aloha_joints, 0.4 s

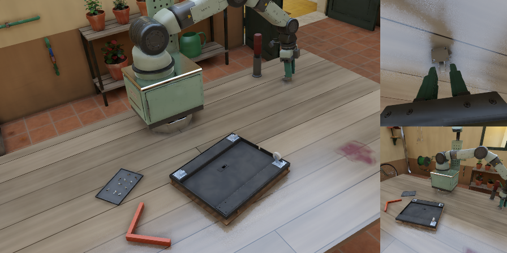R joints -89 72 -4 60 -3 44 63, 56 608 44, 12 6 -99, -46 89 0, 27. Camera 1191 -469 869, -73 35 -58, 48 87 -9
[-1.560, 1.261, -0.077, 1.054, -0.059, 0.767, 1.107, 0.28]

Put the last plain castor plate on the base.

[-1.556, 1.313, -0.075, 1.023, -0.061, 0.742, 1.101, 0.28]
